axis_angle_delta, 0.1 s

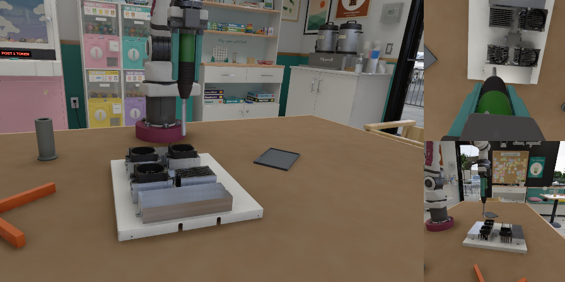R 313 -34 238, 1 -1 -100, -10 -99 1, 37. Camera 949 -277 298, -85 43 -30, 43 90 5

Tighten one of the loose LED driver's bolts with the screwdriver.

position: -1.4 3.4 -2.0; rotation: 0.05 0.06 1.00 6.0; gripper: 2.7
